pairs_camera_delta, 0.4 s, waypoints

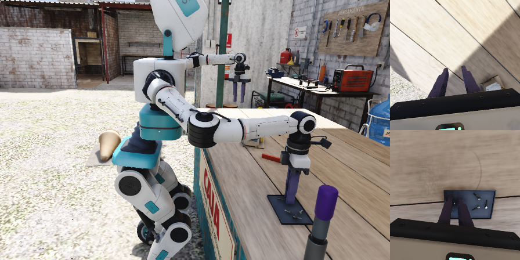R 311 223 839, -3 95 31, -13 30 -94, 16. L 277 -188 1615, 2 94 33, 82 18 -55, 39. Base. Camera 479, 3 -95 -31

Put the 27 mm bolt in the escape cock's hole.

R: position x=+0 y=+1 z=+1 rotation rx=+0.0 ry=-0.1 rz=-0.1 grip=-16 | L: rotation rx=+0.4 ry=+0.3 rz=+0.0 | base forward=+0 left=+0 turn_left=+0.0
